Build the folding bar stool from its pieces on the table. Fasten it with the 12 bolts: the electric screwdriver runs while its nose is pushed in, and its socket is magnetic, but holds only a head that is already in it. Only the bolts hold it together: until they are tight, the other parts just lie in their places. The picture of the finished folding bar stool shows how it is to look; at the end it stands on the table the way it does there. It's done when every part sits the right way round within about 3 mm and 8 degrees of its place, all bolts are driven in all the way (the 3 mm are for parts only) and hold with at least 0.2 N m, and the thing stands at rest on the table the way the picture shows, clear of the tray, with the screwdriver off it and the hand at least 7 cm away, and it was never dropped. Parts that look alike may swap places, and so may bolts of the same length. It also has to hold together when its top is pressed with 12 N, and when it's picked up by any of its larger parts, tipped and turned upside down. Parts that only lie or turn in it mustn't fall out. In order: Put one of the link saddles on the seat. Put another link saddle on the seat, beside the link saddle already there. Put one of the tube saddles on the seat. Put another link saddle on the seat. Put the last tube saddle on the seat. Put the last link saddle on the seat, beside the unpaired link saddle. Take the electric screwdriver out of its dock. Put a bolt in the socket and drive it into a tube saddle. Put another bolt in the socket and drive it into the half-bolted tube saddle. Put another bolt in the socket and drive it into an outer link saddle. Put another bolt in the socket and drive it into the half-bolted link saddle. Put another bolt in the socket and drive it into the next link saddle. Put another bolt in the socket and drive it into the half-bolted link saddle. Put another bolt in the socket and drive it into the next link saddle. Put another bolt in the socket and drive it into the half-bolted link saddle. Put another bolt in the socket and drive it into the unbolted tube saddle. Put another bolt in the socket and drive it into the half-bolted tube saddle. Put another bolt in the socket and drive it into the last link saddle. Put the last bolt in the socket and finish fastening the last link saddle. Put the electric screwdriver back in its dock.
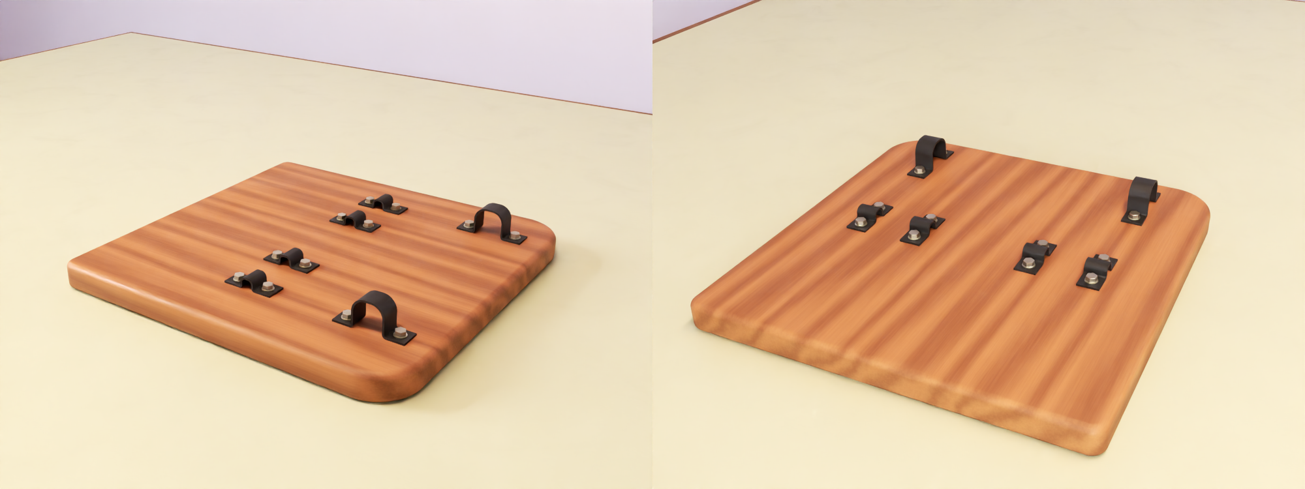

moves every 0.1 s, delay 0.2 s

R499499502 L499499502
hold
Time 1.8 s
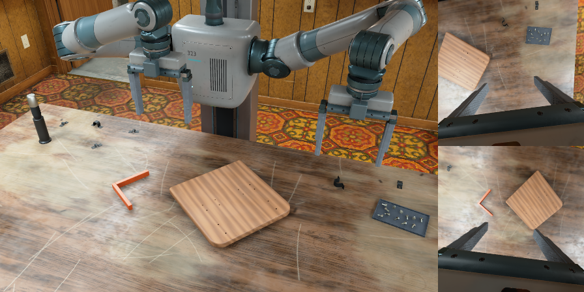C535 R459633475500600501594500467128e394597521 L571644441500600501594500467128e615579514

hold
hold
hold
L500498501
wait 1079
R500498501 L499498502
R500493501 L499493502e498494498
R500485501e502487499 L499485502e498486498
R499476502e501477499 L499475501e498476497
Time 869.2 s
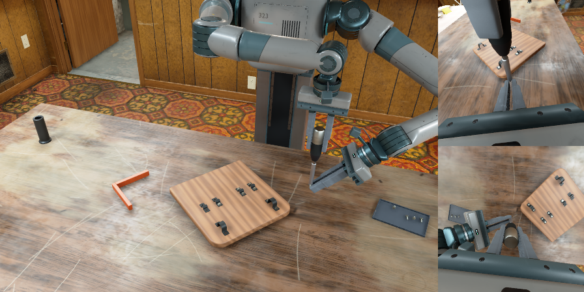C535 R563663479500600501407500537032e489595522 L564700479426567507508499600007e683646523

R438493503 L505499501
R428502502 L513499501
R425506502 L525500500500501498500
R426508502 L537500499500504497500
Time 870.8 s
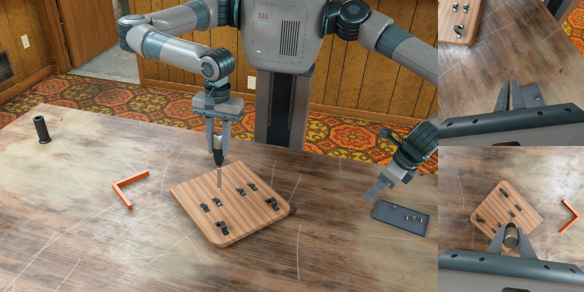C535 R493668480500600500407500537032e433599541 L606702469476595522569500573007e682635515

L550502483476535487500
L551503484476535489500
L548505485475535491500
L544507487474535494500
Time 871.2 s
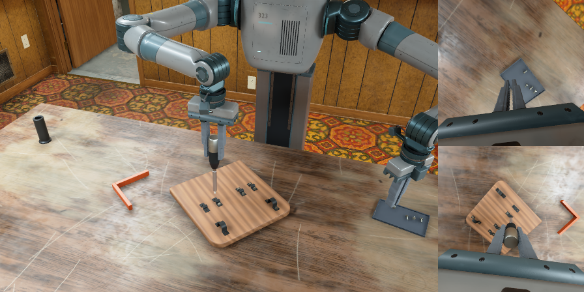C535 R491670480500600501407500537032e432599542 L620703464496600508588500547007e686630518

L537511490473535496500
L530514493473535499500
L522514496475533501500
L516513498478530503500
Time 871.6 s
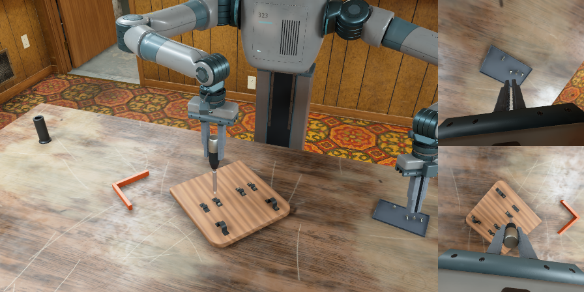C535 R491670481500600501407500537032e432600542 L636706458502598478600500508007e697624530

L510511501483523503500
L507508501489515503500
L504504502494508502500
L502501501
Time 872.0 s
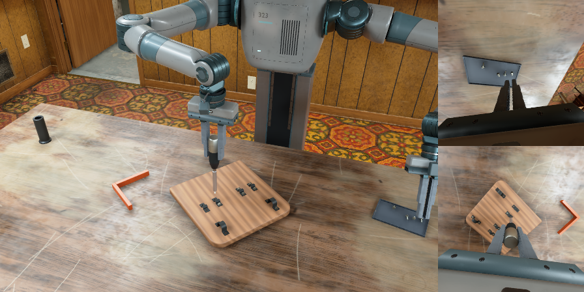C535 R491670481500600500407500537032e432600542 L642710457489590457597500475007e705616541

hold
hold
hold
hold
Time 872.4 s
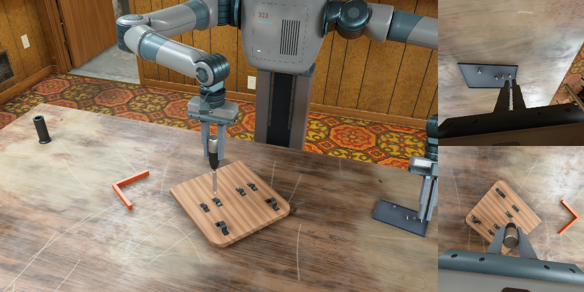C535 R491670480500600501407500537032e432600542 L643712457484587453595500468007e706614543

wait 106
R500500501 L499500501
R499505501 L499503501
R499510501 L499506501
R499513501 L499507501
R499512501 L498507501
R499510501 L498506501
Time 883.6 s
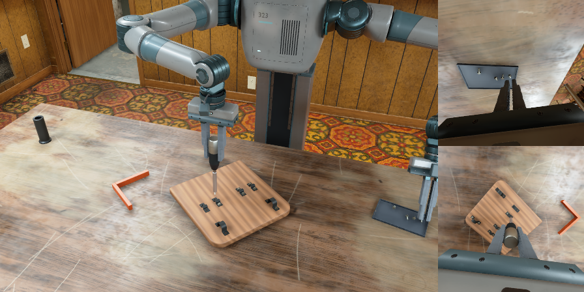C535 R491672480500600501407500537032e432600542 L643713457485587453595500469007e706614543

R500507502 L498504502
R500504502 L499502502
R500502502
hold
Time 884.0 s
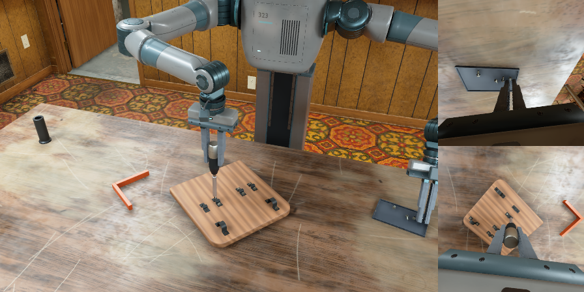C535 R490676480500600501407500537032e432603542 L643715457485587454595500469007e705616542

R499500501 L500499501500500500493
hold
R499500501
hold
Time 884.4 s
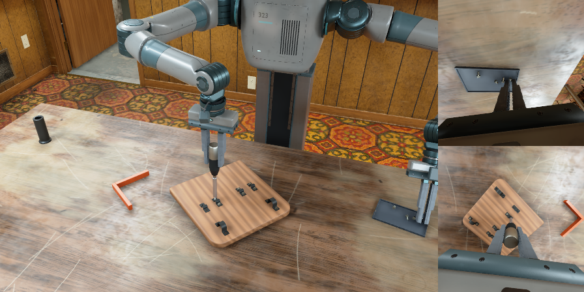C535 R491677480500600500407500537032e432603542 L643715457485587453595500469003e705616542

hold
R500499501
hold
hold
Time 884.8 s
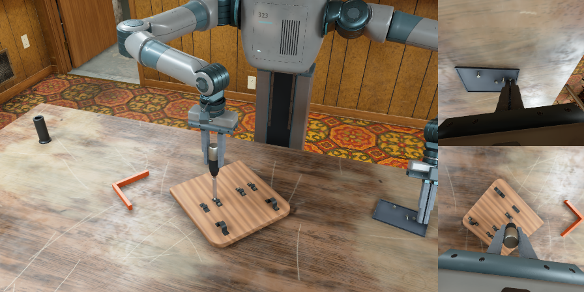C535 R490677480500600501407500537032e432603542 L643715457485587454595500469003e705616542

hold
hold
hold
L499499501
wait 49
R499500502
hold
R499501502
hold
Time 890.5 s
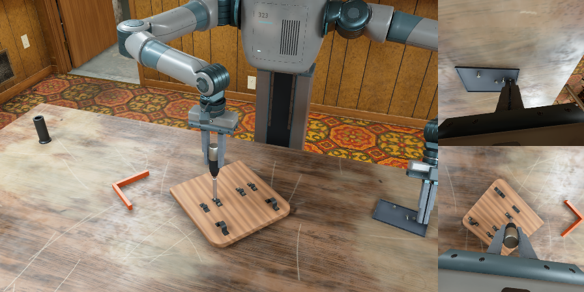C535 R491677480500600501407500537032e432603542 L643715457485587454595500469003e705616542

R500500501
hold
R500500501
hold
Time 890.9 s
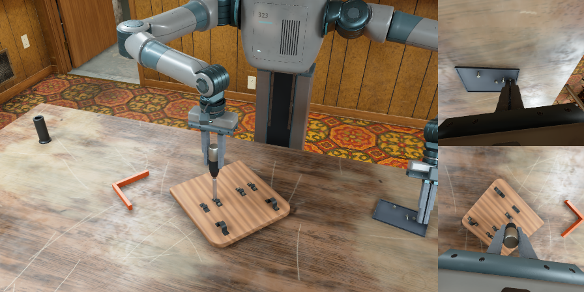C535 R490678480500600500407500537032e432604542 L643715457485587454595500469003e705616542

R500500501
R500500501
hold
hold
